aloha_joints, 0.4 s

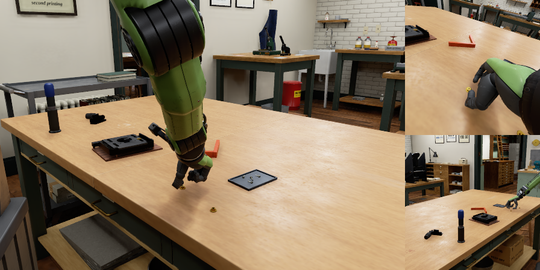R joints -18 24 66 -10 70, 332 -383 14, 27 26 -93, 69 -73 0, 13, tips 18 27 106, 18 67 108, 7 44 74, -10 40 66. Torso joints 908. Base. Camera -464 -261 389, 94 -20 -29, -21 -98 -1
[-0.314, 0.423, 1.158, -0.181, 1.214, 0.13, 0.018, 0.027, 0.106, 0.018, 0.067, 0.108, 0.007, 0.044, 0.074, -0.010, 0.040, 0.066, 0.908, 0.000, 0.000, 0.000]

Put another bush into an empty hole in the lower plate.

[-0.304, 0.417, 1.141, -0.175, 1.209, 0.13, 0.017, 0.028, 0.106, 0.018, 0.067, 0.108, 0.007, 0.044, 0.074, -0.010, 0.041, 0.066, 0.908, 0.000, 0.000, 0.000]
